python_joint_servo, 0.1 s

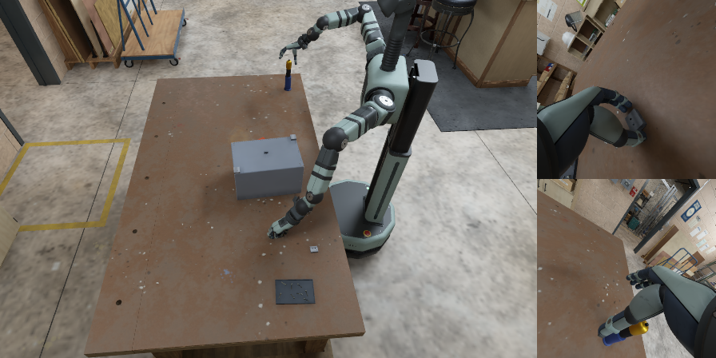R joints 147 64 32 109 44 11 -34, 543 -358 275, 17 15 -97, 96 -27 13, 81, tips 13 -10 103, 18 89 104, 3 89 105, -11 90 102. L joints 106 54 -24 72 -26 8 -21, 406 630 12, 0 0 -100, -88 -47 0, 46, tips 12 -10 105, 20 -69 106, 5 -69 105, -9 -34 56. Torso joints 740. Base. Camera 292 1410 1251, 13 -65 -75, -98 -20 0
right.servo_j([2.566, 1.122, 0.561, 1.906, 0.770, 0.190, -0.590])
right.gripper.move(0.081)
right.move_thumb(0.013, -0.010, 0.103)
right.move_index(0.018, 0.089, 0.104)
right.move_middle(0.003, 0.089, 0.105)
right.move_ring(-0.011, 0.090, 0.102)
left.servo_j([1.852, 0.936, -0.416, 1.264, -0.450, 0.139, -0.362])
left.gripper.move(0.046)
left.move_thumb(0.012, -0.010, 0.105)
left.move_index(0.020, -0.069, 0.106)
left.move_middle(0.005, -0.069, 0.105)
left.move_ring(-0.009, -0.034, 0.056)
torso.move(0.740)
base.move(0.000, 0.000, 0.000)

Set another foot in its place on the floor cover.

right.servo_j([2.563, 1.119, 0.562, 1.904, 0.769, 0.190, -0.588])
left.servo_j([1.833, 0.937, -0.401, 1.253, -0.449, 0.140, -0.359])
left.gripper.move(0.047)
left.move_thumb(0.013, -0.009, 0.105)
